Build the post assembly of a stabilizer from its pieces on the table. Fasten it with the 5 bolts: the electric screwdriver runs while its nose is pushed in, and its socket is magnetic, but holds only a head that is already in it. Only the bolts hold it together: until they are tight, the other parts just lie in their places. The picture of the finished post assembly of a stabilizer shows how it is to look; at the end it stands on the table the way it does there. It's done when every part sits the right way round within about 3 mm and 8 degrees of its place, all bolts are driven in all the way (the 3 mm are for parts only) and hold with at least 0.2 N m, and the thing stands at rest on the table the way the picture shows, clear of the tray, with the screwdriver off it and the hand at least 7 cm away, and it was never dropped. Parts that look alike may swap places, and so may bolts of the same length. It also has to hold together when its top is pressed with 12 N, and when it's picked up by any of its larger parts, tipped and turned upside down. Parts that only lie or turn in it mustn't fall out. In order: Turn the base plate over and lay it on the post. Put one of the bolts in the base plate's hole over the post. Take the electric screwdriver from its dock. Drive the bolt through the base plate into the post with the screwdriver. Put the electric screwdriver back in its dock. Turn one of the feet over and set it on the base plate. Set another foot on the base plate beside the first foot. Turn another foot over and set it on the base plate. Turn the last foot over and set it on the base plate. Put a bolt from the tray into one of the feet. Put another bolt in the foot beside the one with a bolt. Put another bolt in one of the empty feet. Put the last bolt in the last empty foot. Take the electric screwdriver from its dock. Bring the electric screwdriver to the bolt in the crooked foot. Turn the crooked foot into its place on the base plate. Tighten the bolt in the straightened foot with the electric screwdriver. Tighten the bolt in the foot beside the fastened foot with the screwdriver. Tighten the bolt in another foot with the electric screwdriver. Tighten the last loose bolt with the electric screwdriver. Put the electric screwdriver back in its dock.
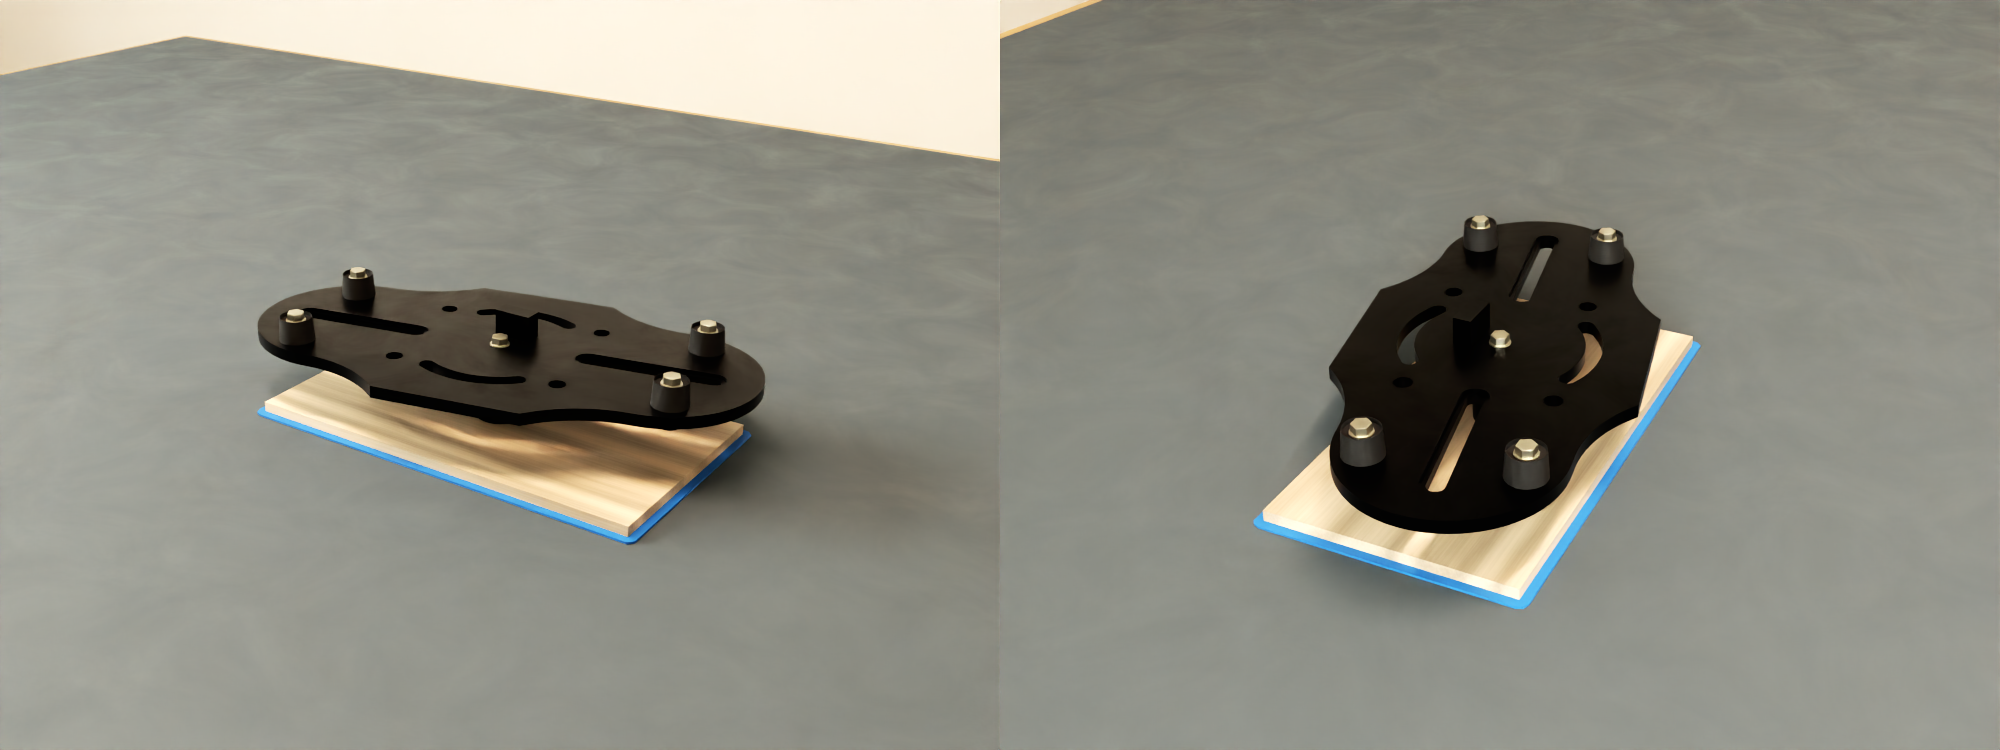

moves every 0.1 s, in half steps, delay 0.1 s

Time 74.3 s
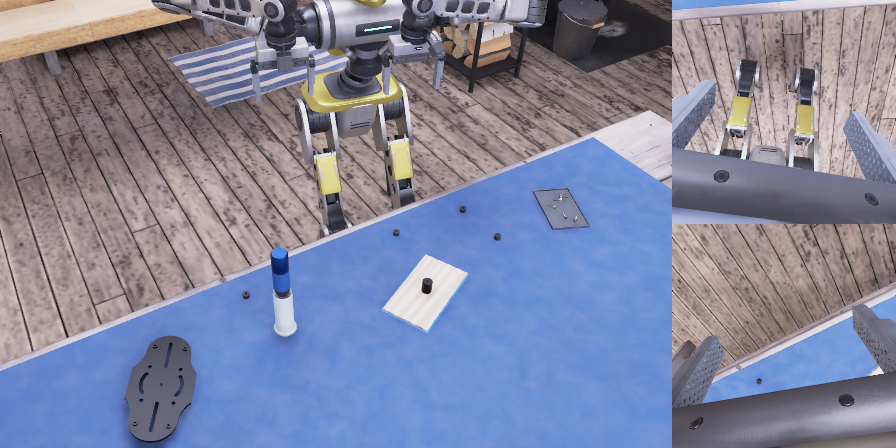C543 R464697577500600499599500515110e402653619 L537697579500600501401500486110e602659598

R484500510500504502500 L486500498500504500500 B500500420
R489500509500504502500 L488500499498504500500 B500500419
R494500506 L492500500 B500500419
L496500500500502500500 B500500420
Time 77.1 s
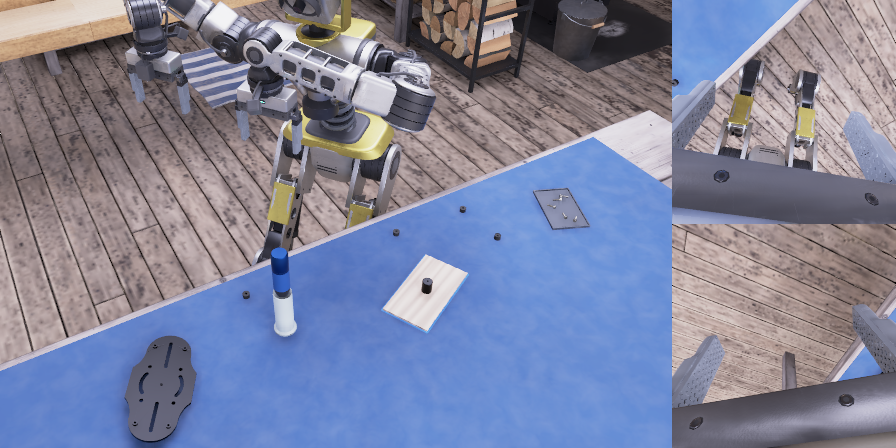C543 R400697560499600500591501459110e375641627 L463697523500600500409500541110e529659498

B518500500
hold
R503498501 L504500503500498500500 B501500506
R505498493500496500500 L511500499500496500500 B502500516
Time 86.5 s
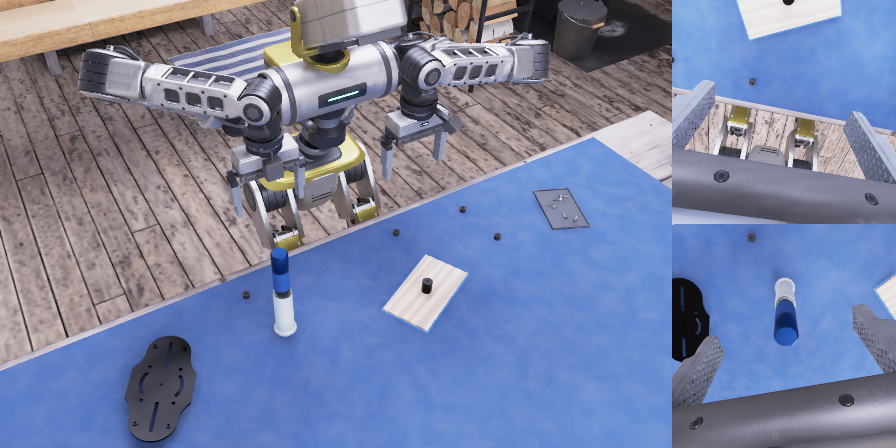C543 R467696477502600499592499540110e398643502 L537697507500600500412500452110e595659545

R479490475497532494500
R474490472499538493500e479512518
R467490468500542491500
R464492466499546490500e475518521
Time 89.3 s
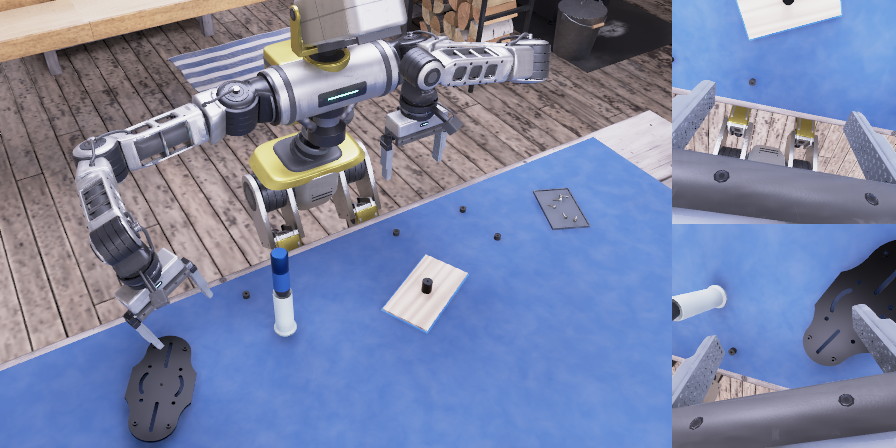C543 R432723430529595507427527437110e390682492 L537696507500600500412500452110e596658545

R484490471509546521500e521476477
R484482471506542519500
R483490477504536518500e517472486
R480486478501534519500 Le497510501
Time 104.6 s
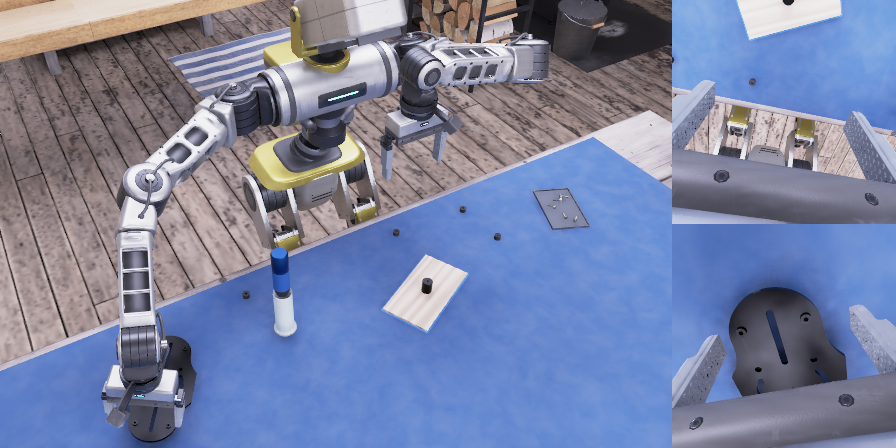C543 R412763407485599501401485501100e413686475 L537697507500600500412500452110e595659545

R511530504
R508530502
R502522501
hold
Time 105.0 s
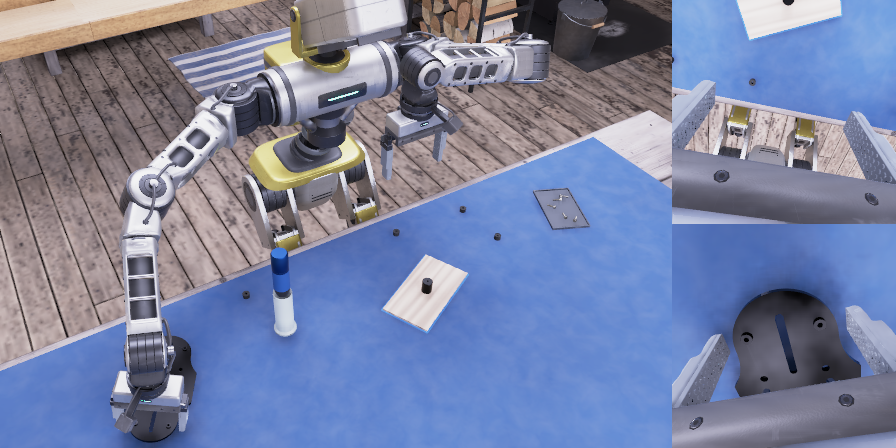C543 R414769408485599501401485500100e414688474 L537697507500600500412500452110e595659545

R500502500500500500503
R500500500500500500460
R500500500500500500460
R500500500500500500460
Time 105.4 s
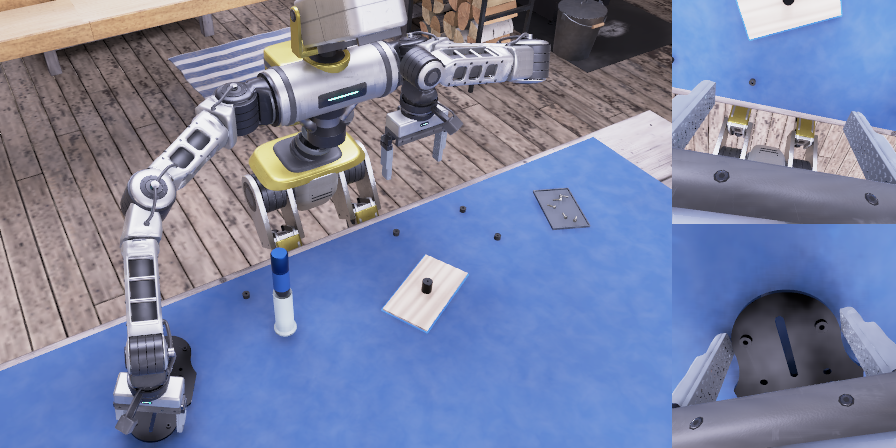C543 R414769408485599501401485500088e414688474 L537697507500600500412500452110e595659545

R500500500500500500490
R500500500500500500490
R500500500500500500490
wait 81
R500498500 L500500500500500500496
R498482499489494499500 L502504496507490504500e498490504
R496458498475488496500 L505510491514476508493e497486505
R496436500462484491500 L506516485518464512500
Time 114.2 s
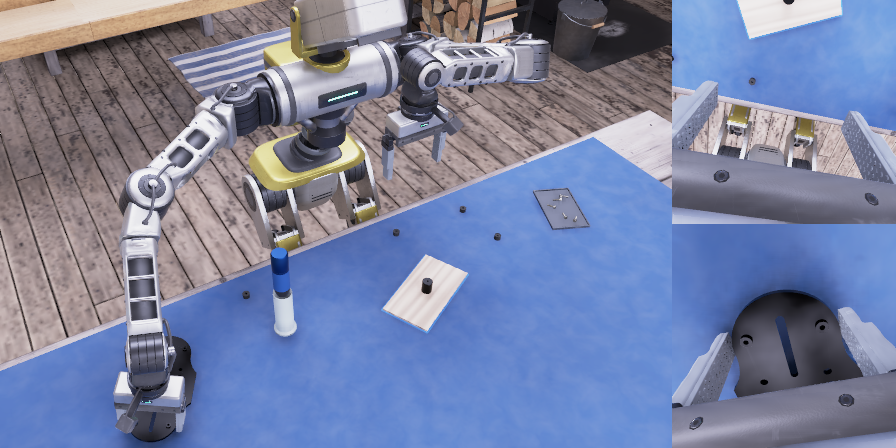C543 R414765407487599491401486497088e407685478 L537698506497600505417500445099e595658546

R500424500453482486500 L508520481523456517493
R504418500450480484500 L509522480523452521500
R505420498448480483500 L509522480521450525493
R505422498448482483500 L507522479517450527500
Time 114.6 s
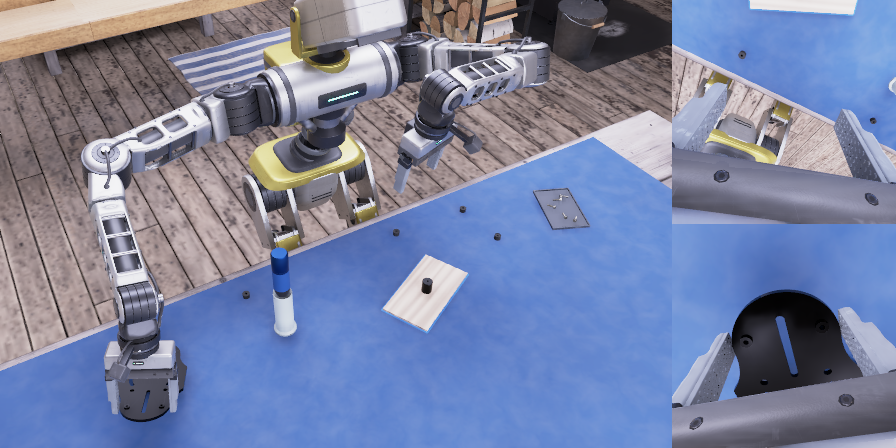C543 R414751407499592460401493488088e387684497 L539702502481597516436501423085e598664546

R504424497448482483500 L507520479513452530493
R504428497448482483500 L506520481511452531500e534534530
R501432498446484482500 L508522481508452532493
R501436498446484482500e477532567 L508524481502452533500
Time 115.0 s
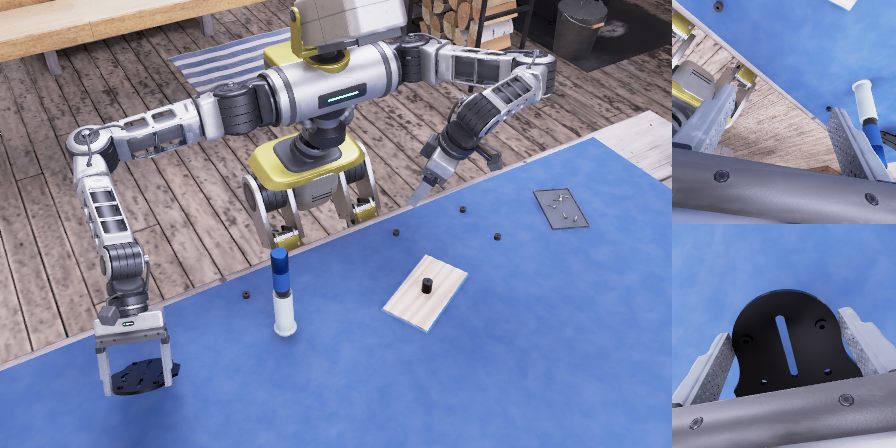C543 R415735407516569429403499477088e378689514 L540706498455588514468499405071e604672551

R501442498447484485500 L508522481500454534494
R503456499457488488500 L507516483496462528500
R502474501469490490500 L504510489496474520500
R503482499478492490500 L504508493496480516500
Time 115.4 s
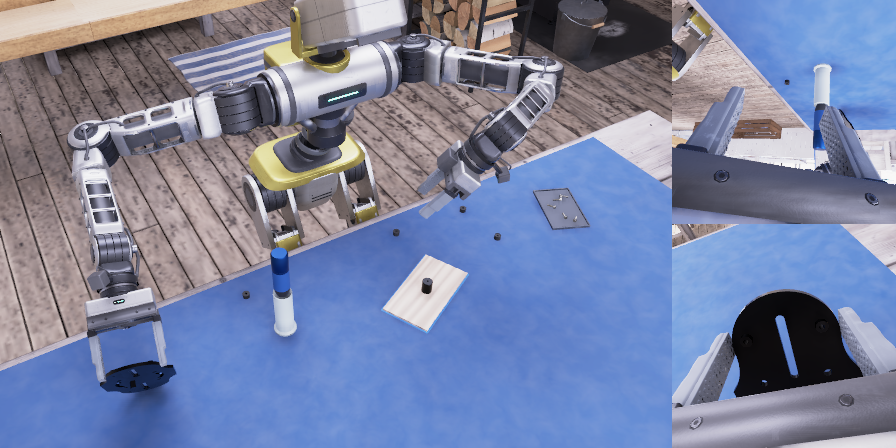C543 R415724407531536412406500467088e375694523 L542711494434575495501494400065e611680560

R500486500480494491500 L504508493497482514500
R500484500479494493500e497464496 L505508491497482514493
R508482507481490494500 L505510491494480515500
R523482512483484493500 L505510491493478517500
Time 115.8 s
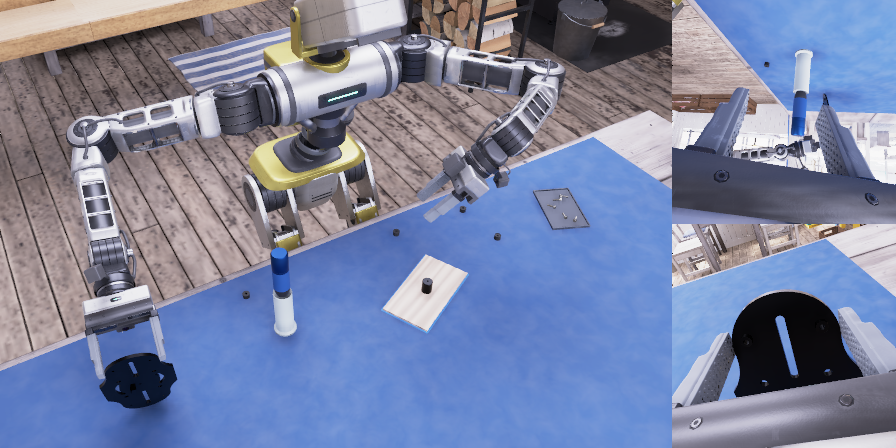C543 R415721407536523410407500463088e375687522 L543712492428568485513492401058e614684566

R532480517484482491500 L507510492492476519500
R534478516484478491500 L506512489489474519493
R548476524486470492500 L506516485484468525500
R567476532488460493500 L508520481479460530494
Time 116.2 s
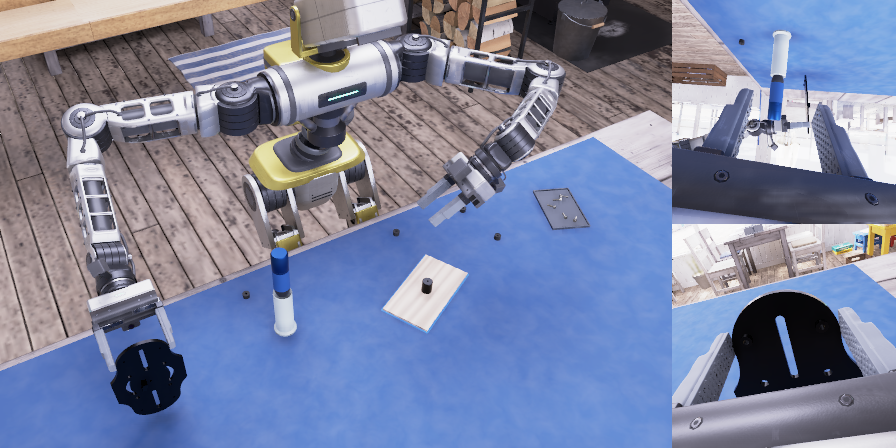C543 R422717410551510414414500449088e375681520 L544715490424556467533489406051e616690575

R581476535492452493500 L509520480474458531500
R586480535496448495500 L507520479472458530493
R590484535498444499500 L507520479469460528500
R587486536498446499500 L507518483469464524496
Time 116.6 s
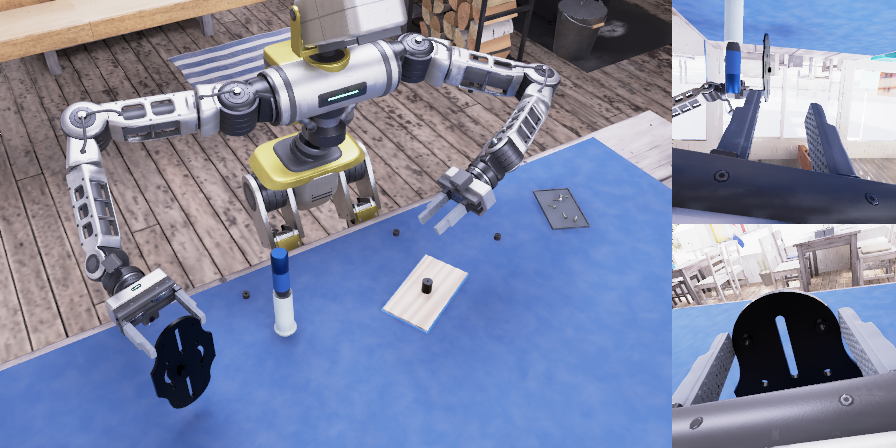C543 R441713419581504442442500419088e378680513 L545720485431526433565483426038e617700586

R569490528500460500500 L507512488477474517500
R547492519500472500500 L504508493488484509500
R535494515500478500500 L500504496490490506500
R536494513498480499500 L500504496491492504500
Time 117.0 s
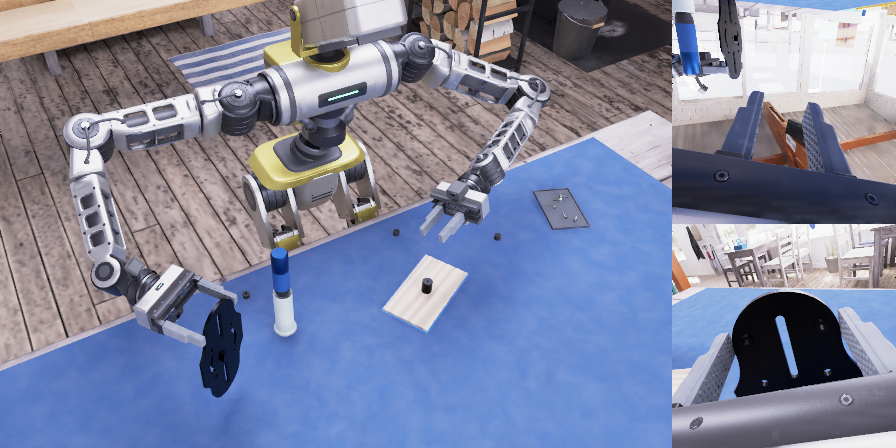C543 R452712423592505462462500408088e380682507 L546722483439513422576480438034e614709590

R536492513498480499500 L501506494493492505500
R527494510498484499500 L502504496494492503500
R511498504
hold
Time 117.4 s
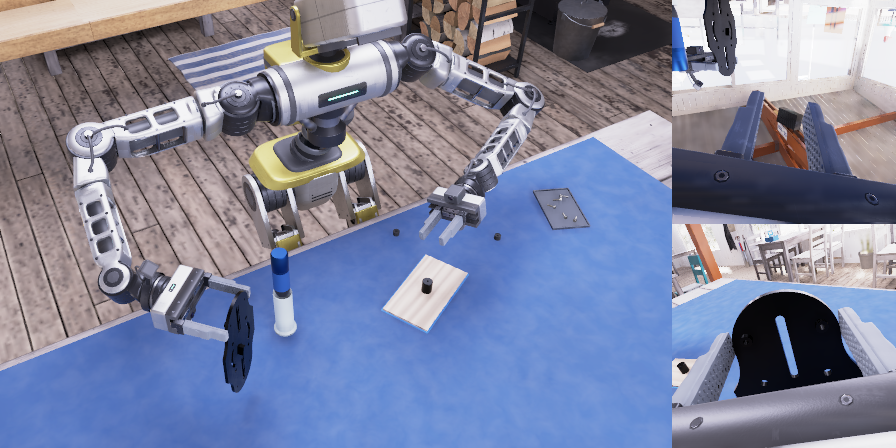C543 R459711426596504474474499404088e382684504 L546723483444507418580480444034e613713591

Re502490496
Le501500498
Re502490496
L500500500e504500497
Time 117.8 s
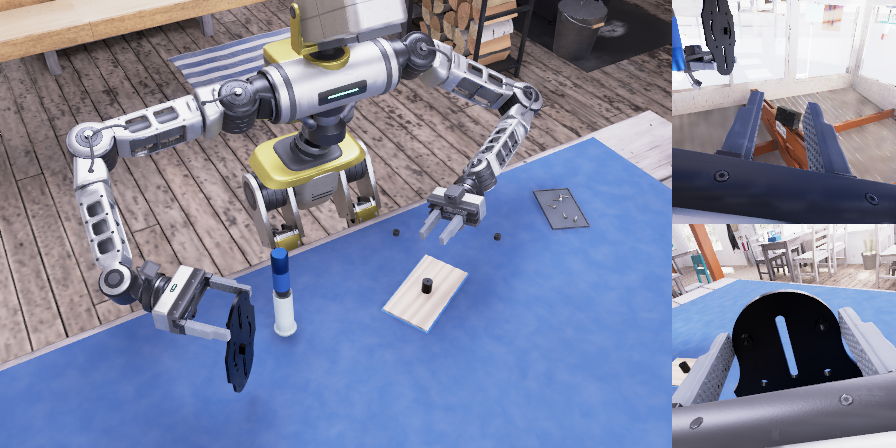C543 R459711426596504473473499404088e382683504 L546723483443507418580479443034e612714591

Re503484495
R500500500 Le506498497
Re506480494
Le506498497
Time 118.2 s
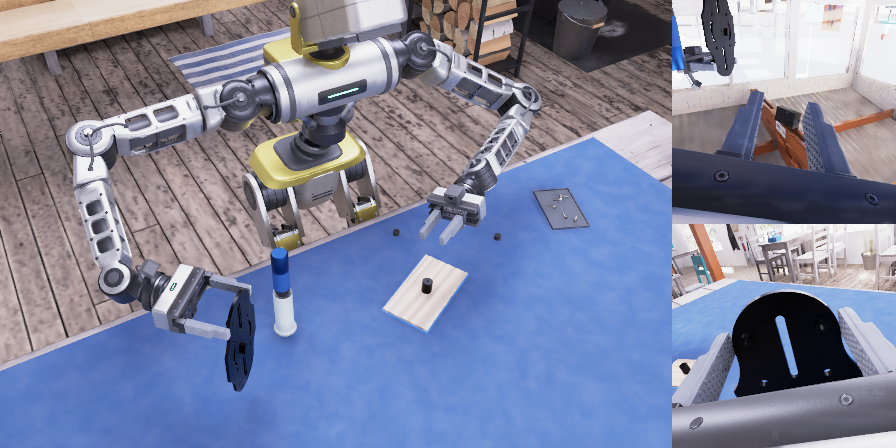C543 R459711426596505473473499404088e382681503 L546723483443507418580479443034e612714591

Re507478492
Re507480490 Le506498497
Re509472491
Re510480490
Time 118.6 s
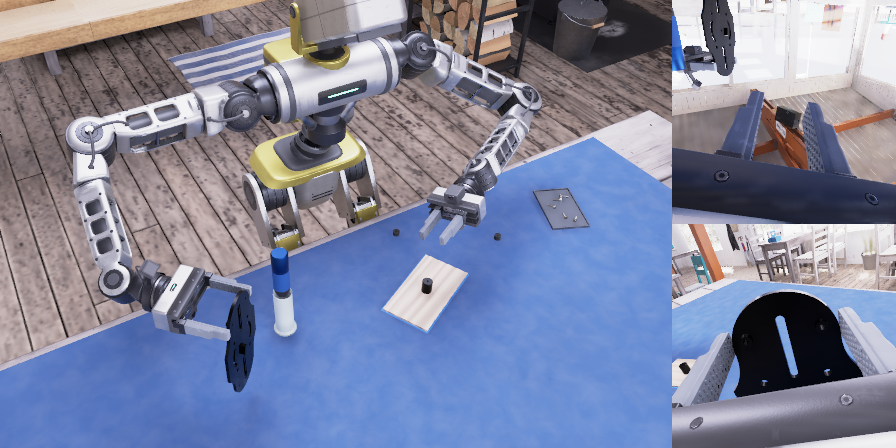C543 R458711426596504473473499404088e384677502 L546723483443507418580479443034e613713590

Re510470490
Re512468486
Re517468486
Re520464484
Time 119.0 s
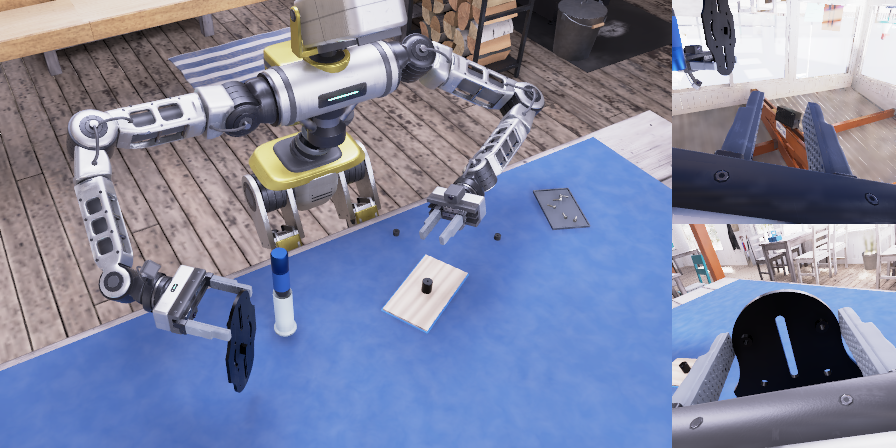C543 R459711426596504474474499404088e387671499 L546723483443507418580479443034e613713590

Re524462481
Re528460479
R514498508500492500500e532470474 L500502500499498502503
R551492523500470500500e545480459 L502504496493492505500
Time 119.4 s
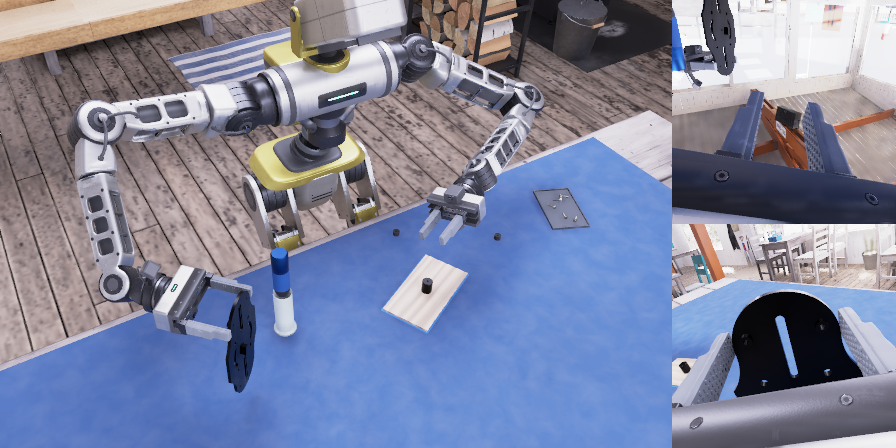C543 R459711426597504474474499403088e392663494 L546723482444507418580479444034e613713590

R582490538500452500500 L503506495487490507500
R595490547500446500500
R593490551500450500500 L503502499497498501503
R590488552500454500500 L500498500500498500495
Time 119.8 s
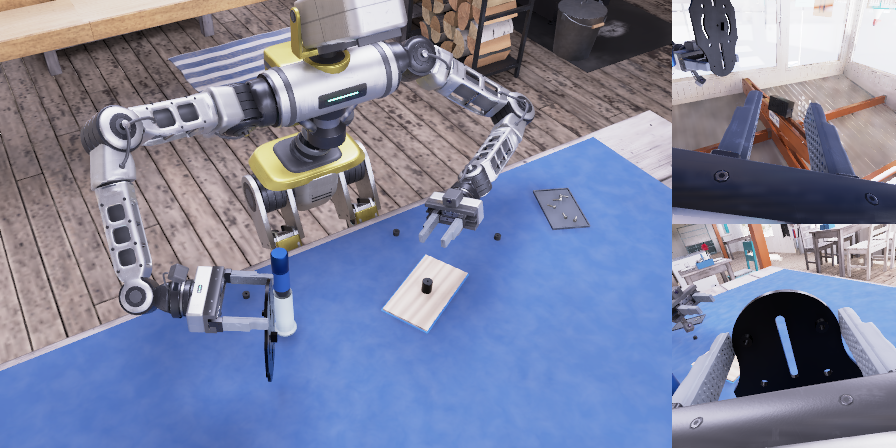C543 R476709434600504508508500400088e406662483 L547724482448500415583479449037e609721593

R589490553500456500500
R587488554501458498500 L499498502500500500500
R584490555501460498500
R582492554499464497500 L500500500
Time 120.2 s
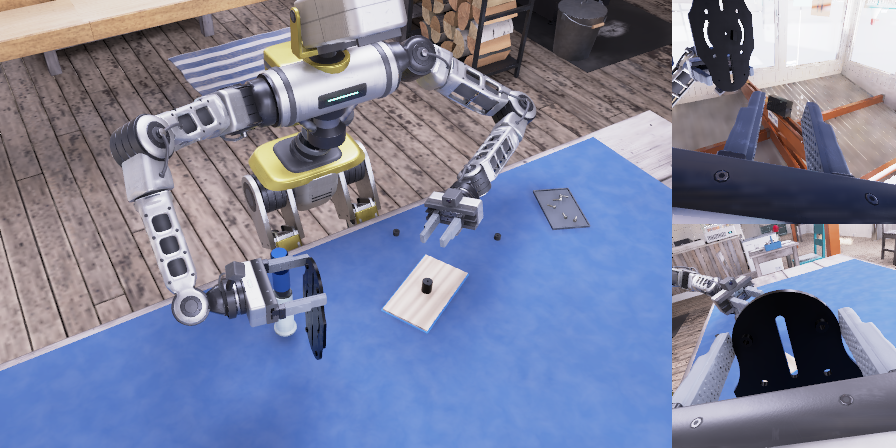C543 R497707447590503543543500410088e422660475 L547724482448500415584479449032e610720592

R581494556499466497500e567504477
R580492555501466498500
R576492553500468500500
R570492547500472500500e557512488
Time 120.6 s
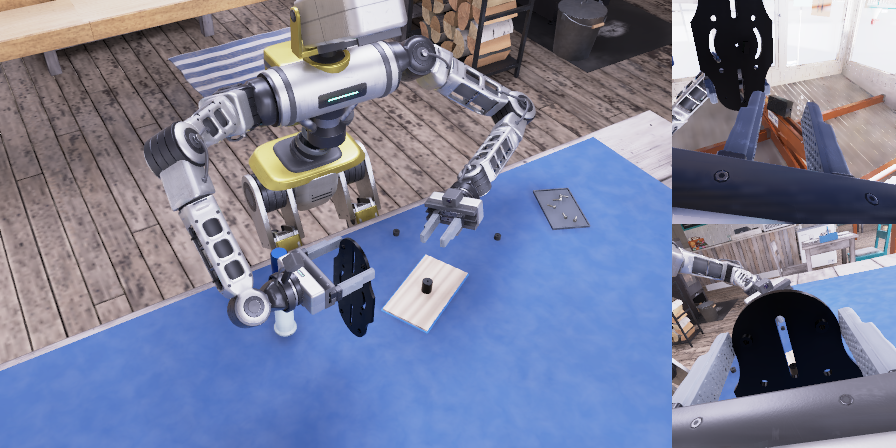C543 R512706457578502562562500422088e438661470 L547724482448500414584479449032e609720592

R543494530500484500500
R513496509
hold
R498498499501500498500
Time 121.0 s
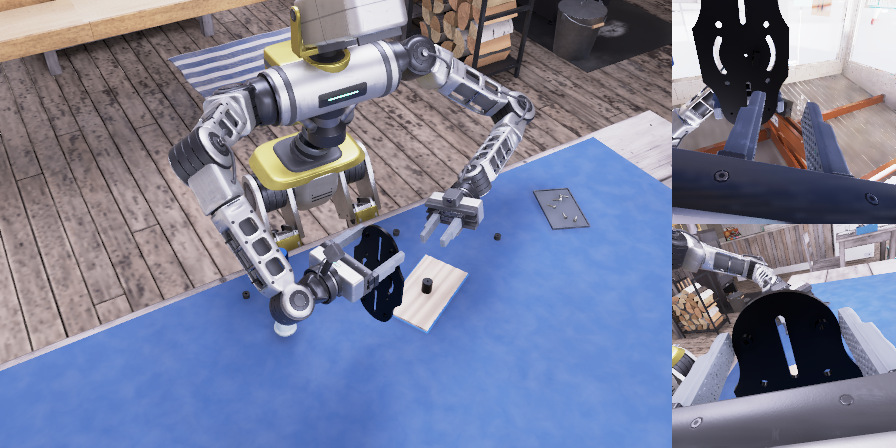C543 R520705463572503570570500428088e441662470 L547724482448500415584479449032e609721593

hold
hold
hold
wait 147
L489500492500504500500
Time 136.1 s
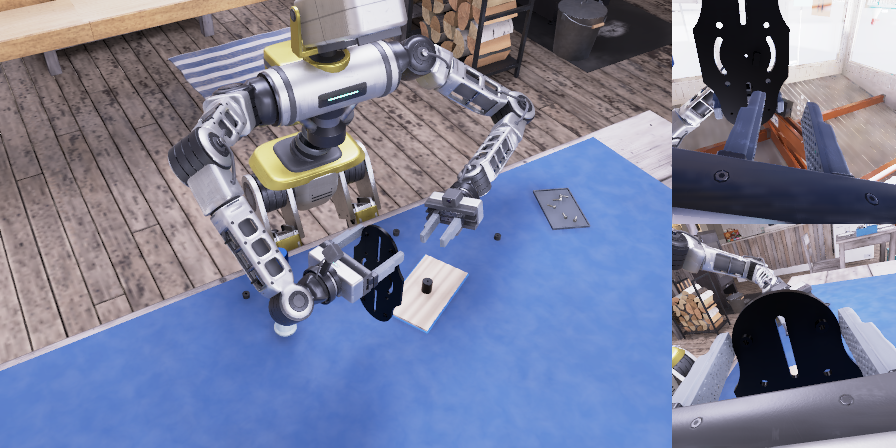C543 R520705463572502570570500428088e441663470 L547724482448500415584479449032e609721593

L471502478500512500500e487520466
L451504460499518502500
L438506446497522501500e462542424
L437504445497524501500
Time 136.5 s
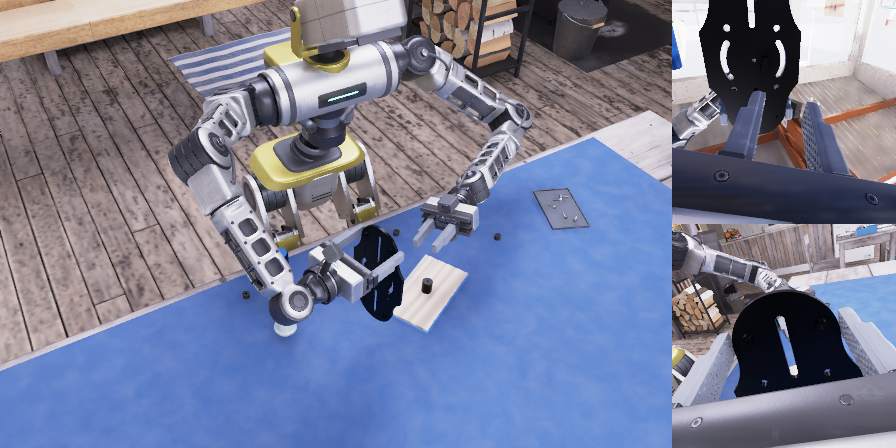C543 R520705463572502570570500428088e441663470 L539724475440499420578480441032e604727582

L445504450498522499500
L461504463500516500500
L472502476500510500500
L483502489
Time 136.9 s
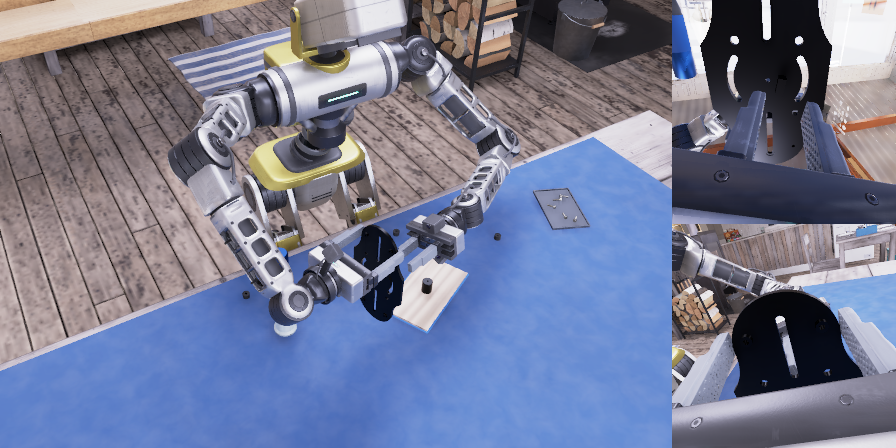C543 R520705463572502570570500428088e441663470 L529725466429498430569479431032e596732570

hold
L500500500500500500500
hold
hold
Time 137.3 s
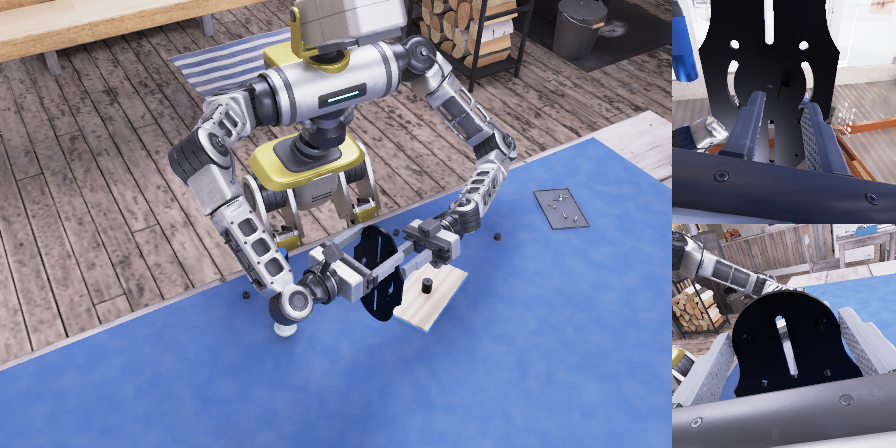C543 R520705463572502570570500428088e441663470 L527725465428498430568479430032e596732569

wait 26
L494500494500500500489
L480502482
L470502475500502500496
L474502477
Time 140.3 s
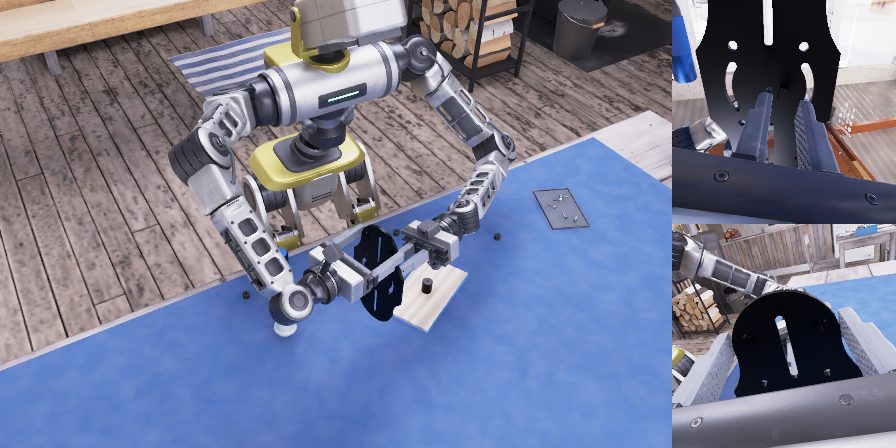C543 R520705463572502570570500428088e441663470 L525726463428498431568479430019e594732565

L484500484
hold
hold
hold
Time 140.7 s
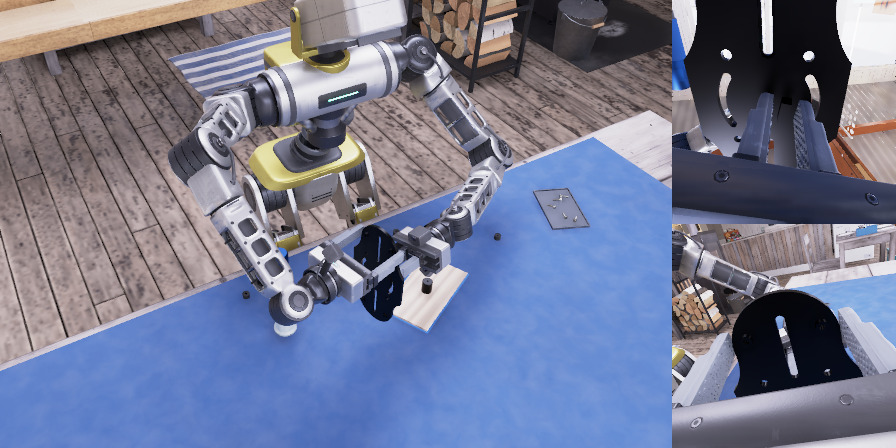C543 R520705463572502570570500428088e441663470 L522726460428498431568479430019e592732563

L500500500500498500480
hold
L500500500500500500500
hold
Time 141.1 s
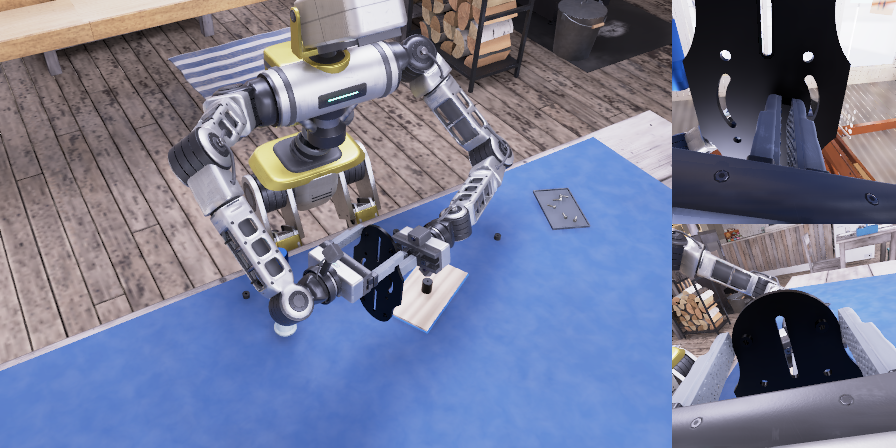C543 R520705463572502570570500428088e441663470 L522726460428498430568479430007e592732563

hold
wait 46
R500500500500500500516
hold
hold
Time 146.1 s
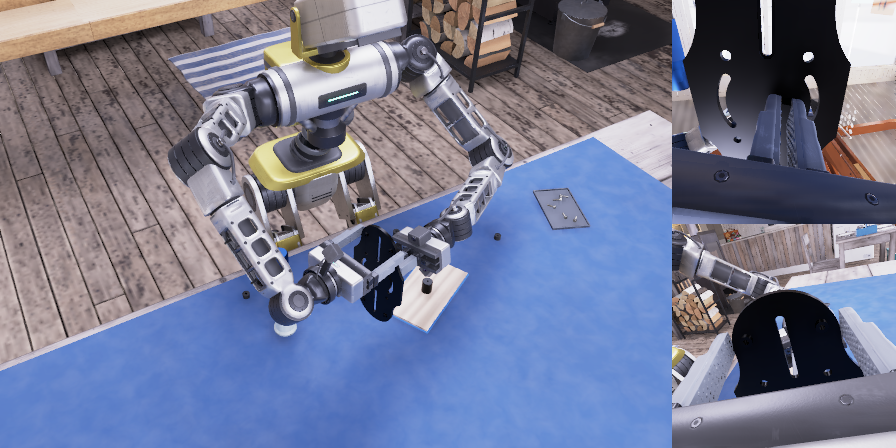C543 R520705463572502570570500428104e441663470 L522726460428499431568479430007e592732563

hold
R492500493
R475498479499502502500
R457492463497508505500
